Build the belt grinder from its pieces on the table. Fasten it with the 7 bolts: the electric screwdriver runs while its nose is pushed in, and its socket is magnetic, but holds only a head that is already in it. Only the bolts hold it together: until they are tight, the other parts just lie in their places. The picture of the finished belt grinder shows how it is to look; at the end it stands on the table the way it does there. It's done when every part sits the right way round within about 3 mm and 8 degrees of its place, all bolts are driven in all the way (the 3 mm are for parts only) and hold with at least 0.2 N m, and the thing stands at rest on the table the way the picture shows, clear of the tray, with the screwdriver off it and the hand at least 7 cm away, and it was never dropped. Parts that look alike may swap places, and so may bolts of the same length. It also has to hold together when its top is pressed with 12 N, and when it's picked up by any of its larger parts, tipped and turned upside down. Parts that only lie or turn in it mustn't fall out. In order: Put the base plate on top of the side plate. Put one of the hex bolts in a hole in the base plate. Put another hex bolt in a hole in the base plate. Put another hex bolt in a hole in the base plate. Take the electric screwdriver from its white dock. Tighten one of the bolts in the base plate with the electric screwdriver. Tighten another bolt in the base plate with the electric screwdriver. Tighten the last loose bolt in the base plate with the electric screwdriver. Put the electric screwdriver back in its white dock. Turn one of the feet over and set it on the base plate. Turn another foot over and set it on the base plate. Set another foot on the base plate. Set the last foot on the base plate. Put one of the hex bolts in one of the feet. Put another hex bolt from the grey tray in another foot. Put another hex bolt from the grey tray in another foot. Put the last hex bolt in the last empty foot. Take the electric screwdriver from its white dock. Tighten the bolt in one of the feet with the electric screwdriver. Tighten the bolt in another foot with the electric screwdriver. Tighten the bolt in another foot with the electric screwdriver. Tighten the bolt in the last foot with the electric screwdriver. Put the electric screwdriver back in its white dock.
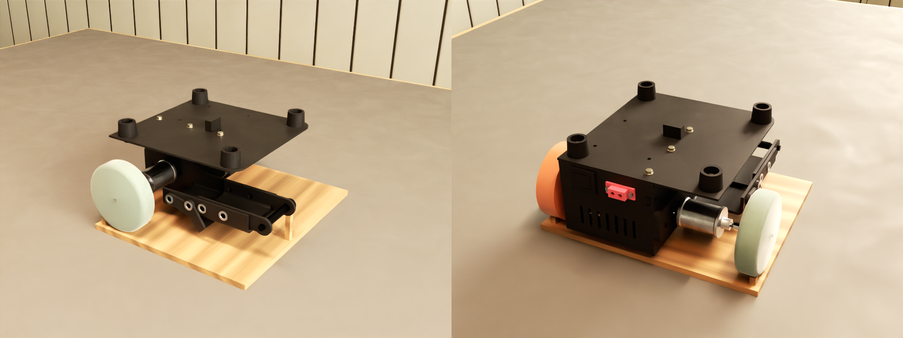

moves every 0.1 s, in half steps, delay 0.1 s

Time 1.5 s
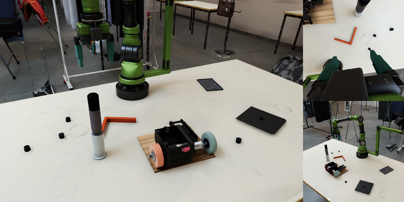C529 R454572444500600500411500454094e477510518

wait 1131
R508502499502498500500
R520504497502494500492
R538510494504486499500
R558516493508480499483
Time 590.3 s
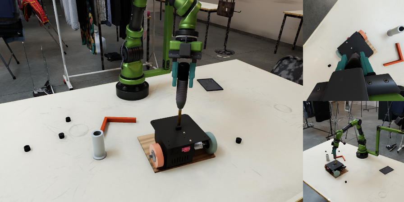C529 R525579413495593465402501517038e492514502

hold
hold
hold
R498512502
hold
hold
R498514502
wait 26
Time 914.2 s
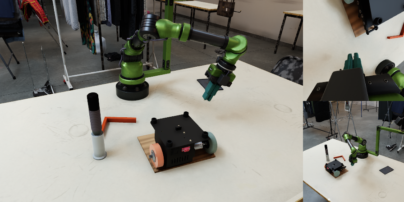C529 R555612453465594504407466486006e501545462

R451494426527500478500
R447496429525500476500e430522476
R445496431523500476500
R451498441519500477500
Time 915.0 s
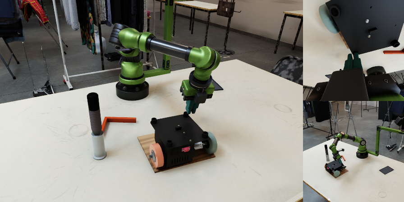C529 R535610428494594533402501480006e475552454

hold
R500500502
hold
R500500500500500498500
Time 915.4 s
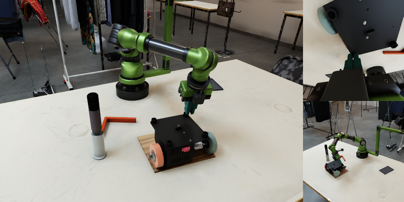C529 R535610428495594533402501481006e475552454

hold
hold
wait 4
Re507490505
Re516472514
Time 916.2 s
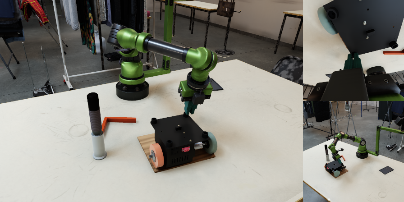C529 R535610428495594533402502481006e474552454

Re521462521
Re526462522
Re528464522
Re530468524
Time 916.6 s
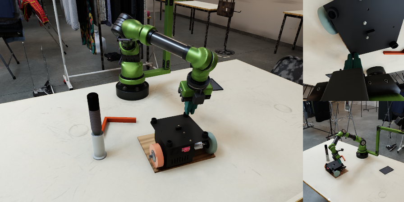C529 R535610428495594533402502481006e478545458

Re532470524
Re532474524
Re533478521
Re533480521
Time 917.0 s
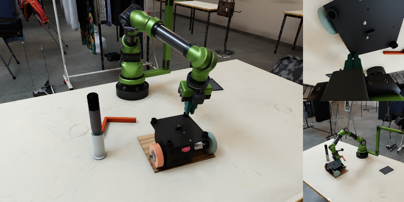C529 R535610428495594533402502481006e484538463

Re545476528
hold
Re513496506
hold
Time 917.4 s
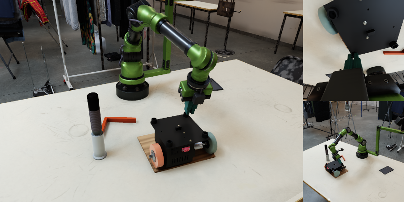C529 R535610428495594533402502481006e491535467

hold
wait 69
R500500502
R499500506
R498502510
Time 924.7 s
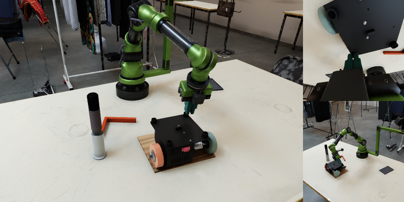C529 R535610428495594533402502481006e491534468

R496506515
R498510510
R499512506
R499512504
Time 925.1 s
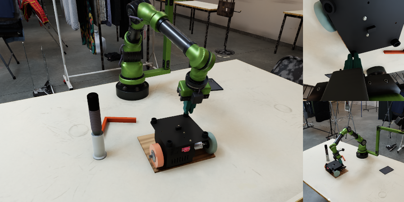C529 R534611430495594533402502481006e490533469

R498508502
R500504498
R500502498
hold
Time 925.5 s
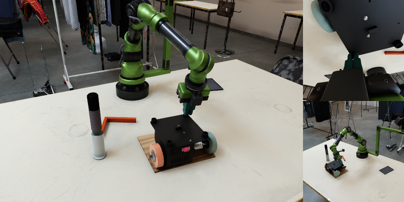C529 R534613431495594533402502481006e490533469

hold
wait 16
R500502500
hold
R500504502
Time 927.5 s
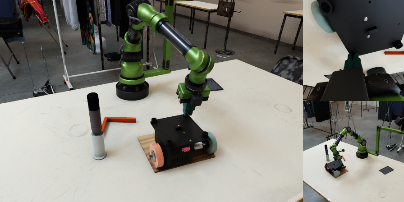C529 R534613431495594533402502481006e490533469

R500504500
R502504498
R502502498
R502500500
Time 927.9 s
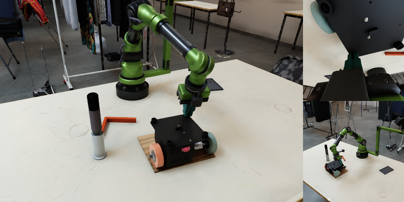C529 R534614431495594533402502481006e491533469

hold
R502500502
R501498504
hold
R498500500
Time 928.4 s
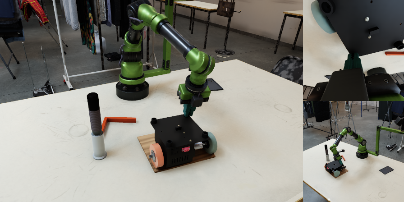C529 R534614431495594533402502481006e491533469

R496500499
R496500499
R497500496
hold
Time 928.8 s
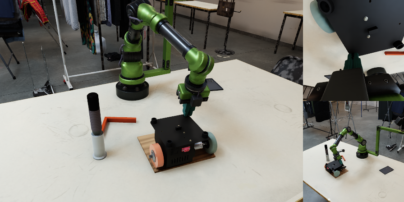C529 R534614431495594533402502481006e490533469

hold
R502502502
hold
hold
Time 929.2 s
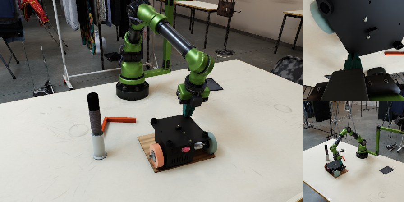C529 R534614431495594533402502481006e490533469

R502500500
hold
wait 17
R500500500500500500514
R500500500500500500505
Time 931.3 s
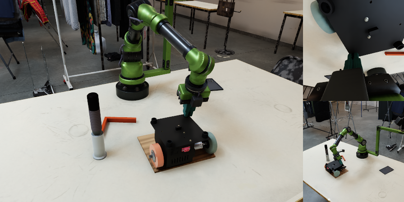C529 R534614431495594533402502481006e491533469

hold
hold
hold
hold
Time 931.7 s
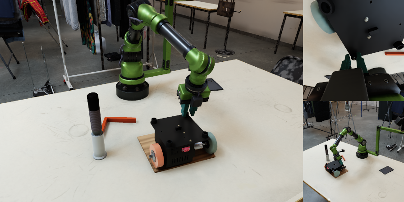C529 R534614431495594533402502481020e491533469

hold
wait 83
R500496500
R500490498
R501484496
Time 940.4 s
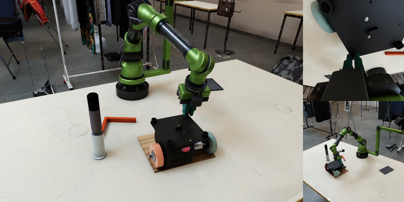C529 R534613431495594533402502481011e491533469

R504480501500496500500
R510478513500492498500
R518482526499486496500
R529488542499478492500
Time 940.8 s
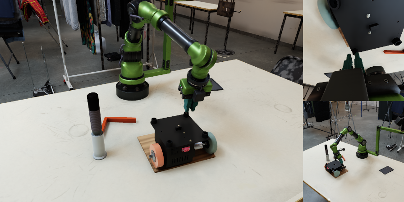C529 R536609432495594533403503477011e491532470

R539492561498470488503
R546498580498462486500
R550504590498458484500
R550510592498458484496e500480526
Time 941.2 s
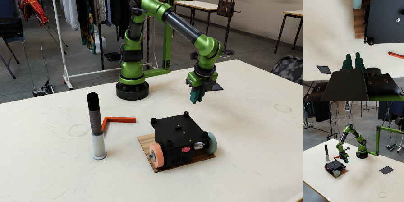C529 R545608447496595530412511453014e492527476

R548512590498458484495
R545514586497458482500
R547516588499458480504
R548518592499458480500
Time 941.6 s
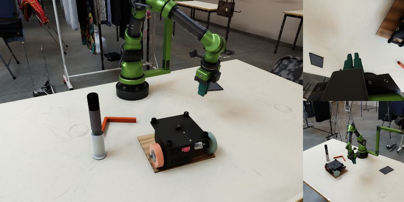C529 R555611467499596527434519427008e492523482

R548520594499458480500
R546520592499458478500
R544520593499458478500
R544520593496460476500e518506497
